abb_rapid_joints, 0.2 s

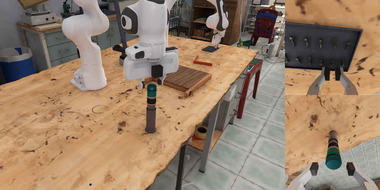R joints -4 4 -12 132 1 44 -167, 557 -505 216, 0 0 -100, 50 87 0, 58. L joints -26 29 -17 135 27 19 -65, 399 721 26, 0 0 -100, -2 100 0, 10. Camera 935 -1072 560, -51 70 -50, 80 59 0
T_ROB_R: MoveAbsJ [-4.2,4.0,-12.0,132.2,1.1,43.9,-166.8], vmax, fine, tool0;
T_ROB_R: g_MoveTo 58.4;
T_ROB_L: MoveAbsJ [-25.7,29.1,-17.2,134.8,26.6,18.8,-65.3], vmax, fine, tool0;
T_ROB_L: g_MoveTo 10.4;

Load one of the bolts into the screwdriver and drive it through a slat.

T_ROB_R: MoveAbsJ [-4.4,6.7,-11.8,133.4,2.0,40.0,-167.5], vmax, fine, tool0;
T_ROB_L: MoveAbsJ [-26.7,30.4,-15.9,134.5,27.5,17.6,-66.1], vmax, fine, tool0;
